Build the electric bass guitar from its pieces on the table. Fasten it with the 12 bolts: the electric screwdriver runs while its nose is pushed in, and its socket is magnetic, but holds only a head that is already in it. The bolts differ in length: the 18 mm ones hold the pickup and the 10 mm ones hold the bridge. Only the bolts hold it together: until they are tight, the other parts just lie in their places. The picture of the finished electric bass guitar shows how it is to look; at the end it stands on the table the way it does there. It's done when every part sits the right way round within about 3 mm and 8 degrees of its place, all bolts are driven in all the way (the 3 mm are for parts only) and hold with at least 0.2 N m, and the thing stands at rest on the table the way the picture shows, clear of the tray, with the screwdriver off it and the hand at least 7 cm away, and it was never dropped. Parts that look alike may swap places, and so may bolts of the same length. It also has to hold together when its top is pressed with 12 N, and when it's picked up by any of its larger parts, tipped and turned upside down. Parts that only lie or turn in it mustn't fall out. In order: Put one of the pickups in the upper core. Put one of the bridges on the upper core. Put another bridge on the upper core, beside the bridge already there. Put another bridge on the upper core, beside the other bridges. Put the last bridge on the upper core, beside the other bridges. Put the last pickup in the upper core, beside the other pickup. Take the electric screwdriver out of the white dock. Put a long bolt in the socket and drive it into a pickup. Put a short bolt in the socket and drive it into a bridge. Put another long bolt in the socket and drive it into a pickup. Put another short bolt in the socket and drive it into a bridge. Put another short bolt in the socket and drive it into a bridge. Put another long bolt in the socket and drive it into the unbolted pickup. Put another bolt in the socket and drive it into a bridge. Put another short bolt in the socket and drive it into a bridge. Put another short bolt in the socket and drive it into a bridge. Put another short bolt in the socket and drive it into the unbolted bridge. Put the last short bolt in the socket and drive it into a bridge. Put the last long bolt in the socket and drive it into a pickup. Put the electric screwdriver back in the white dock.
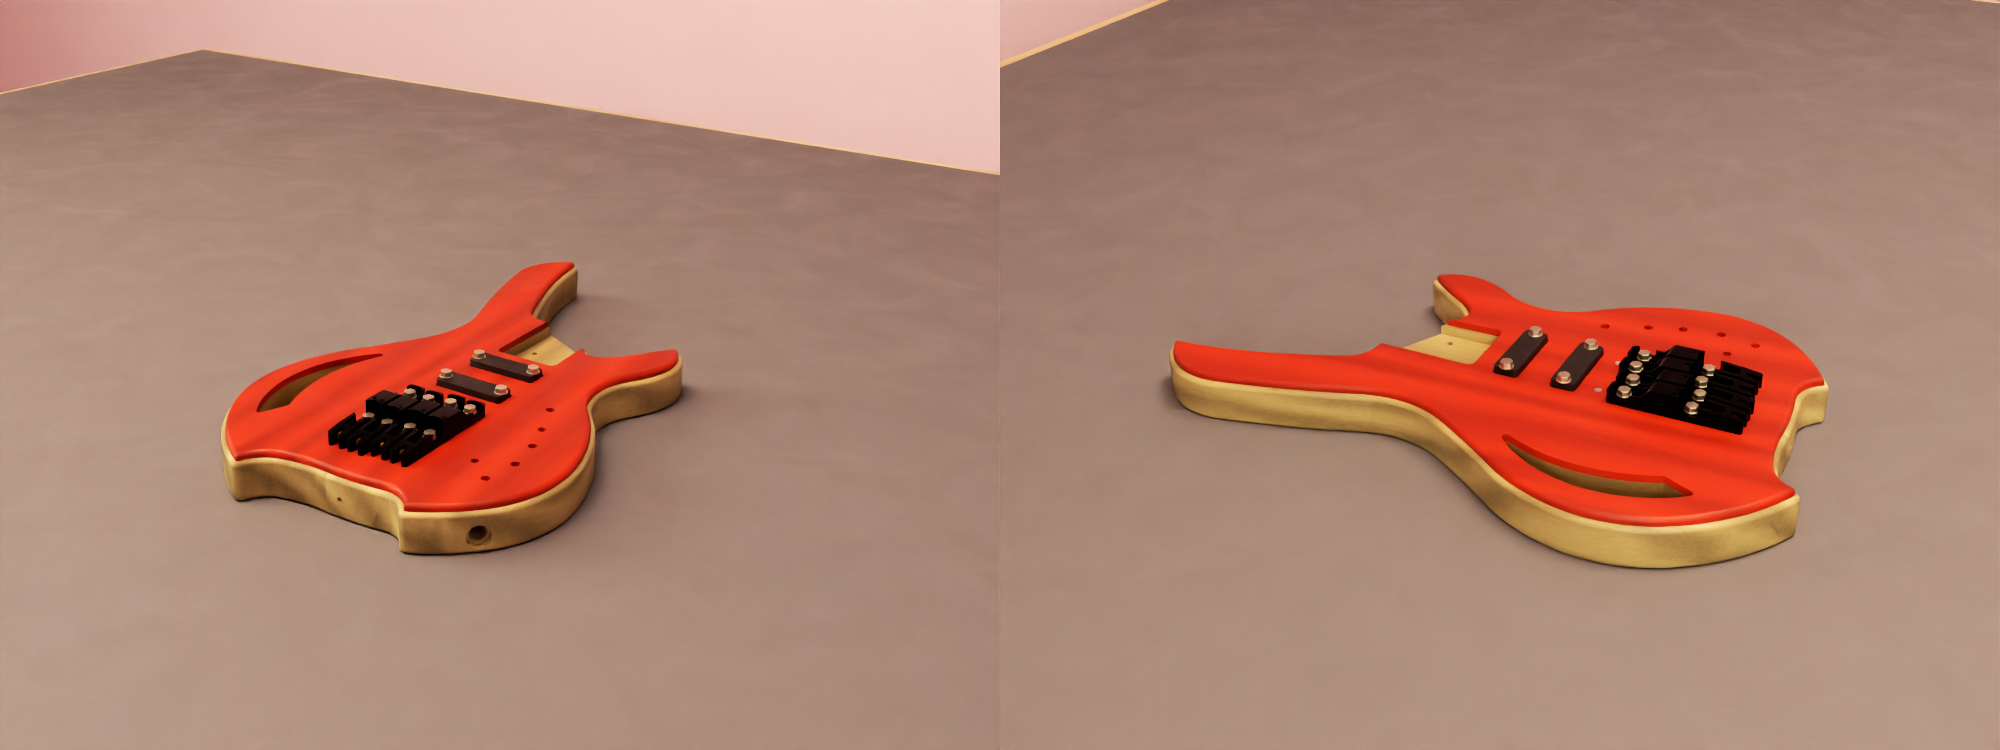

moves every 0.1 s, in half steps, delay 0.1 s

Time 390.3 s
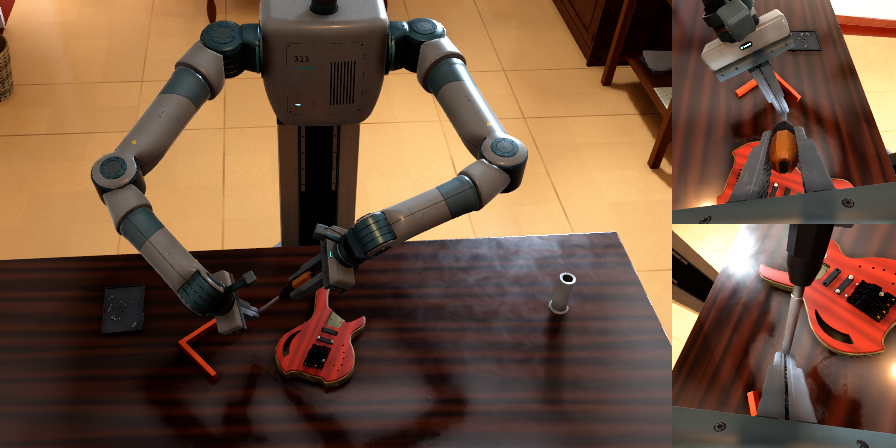C544 R461865552532582548530540413001e389793586 L484836547440579516493475597027e594776586

L500498502
hold
hold
hold
hold
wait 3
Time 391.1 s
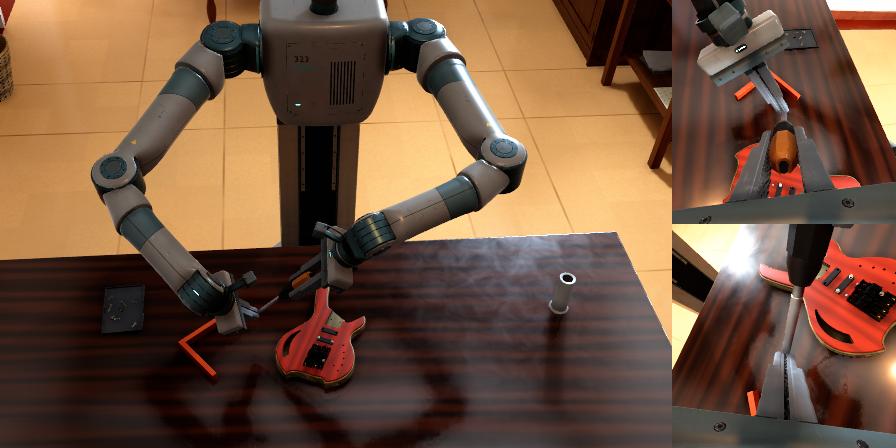C544 R461865552532582548530540413002e389793586 L484836546441579516497478597027e593777586

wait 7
R501498502500500500515
R501498502500500500508
hold
hold
hold
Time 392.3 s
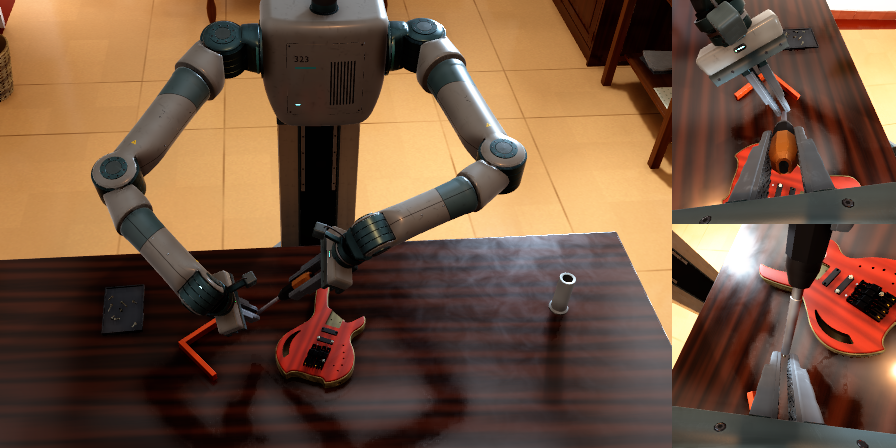C544 R461865552532582549530540413009e389793586 L484836547441579516497478597027e593777586

hold
R498494500500502500500 L506492501
R488484491500506502500 L515482500499500496500
R475474484500512506500 L528472497497500489500
R467472484502522515500 L539472493493500478500
R461478490505530522500 L546480489490500467500
R457486498506536526500 L551494486489500460500
